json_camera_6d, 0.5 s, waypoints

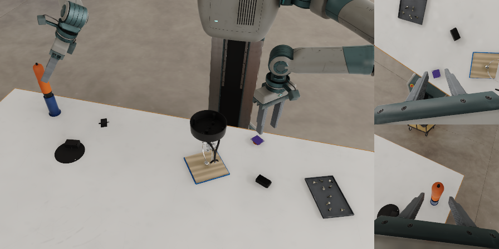R -511 -192 1193, -56 64 53, -9 -68 73, 76. L 270 7 1097, 0 73 68, -87 34 -36, 51. Base. Camera 1626, -1 -73 -68
{"right": {"position": [-0.511, -0.192, 1.193], "rotation": [-0.823, -0.362, -0.438, -0.090, -0.678, 0.729], "gripper": 0.076}, "left": {"position": [0.270, 0.007, 1.097], "rotation": [0.498, 0.589, -0.636, -0.867, 0.342, -0.363], "gripper": 0.051}, "base": [0.000, 0.000, 0.000]}

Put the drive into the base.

{"right": {"position": [-0.512, -0.192, 1.193], "rotation": [-0.823, -0.362, -0.438, -0.090, -0.678, 0.729], "gripper": 0.076}, "left": {"position": [0.239, 0.009, 1.153], "rotation": [0.582, 0.551, -0.598, -0.813, 0.403, -0.420], "gripper": 0.051}, "base": [0.000, 0.000, 0.000]}
